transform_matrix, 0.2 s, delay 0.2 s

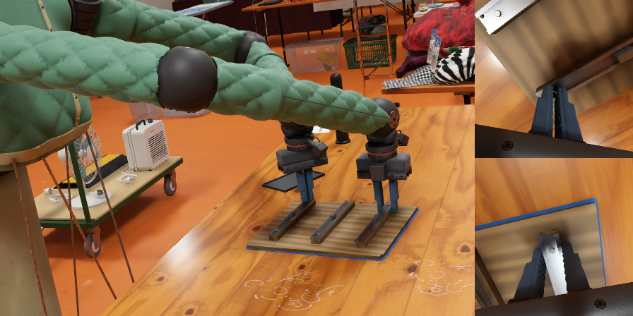R 847 202 24, 0 0 -100, 99 -12 0, 21. L 649 232 39, 0 0 -100, -79 -62 0, 5. Camera 1190 -1274 635, -41 87 -29, 91 38 -15
right matrix: 0.119 0.993 -0.001 0.847 0.993 -0.119 0.003 0.202 0.003 -0.001 -1.000 0.024; gripper: 0.021
left matrix: 0.619 -0.785 0.002 0.649 -0.785 -0.619 -0.003 0.232 0.004 0.000 -1.000 0.039; gripper: 0.005

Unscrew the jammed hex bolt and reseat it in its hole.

right matrix: 0.121 0.993 -0.001 0.847 0.993 -0.121 0.003 0.202 0.003 -0.001 -1.000 0.023; gripper: 0.000
left matrix: 0.209 -0.978 0.007 0.649 -0.978 -0.209 0.002 0.232 0.000 -0.008 -1.000 0.040; gripper: 0.000
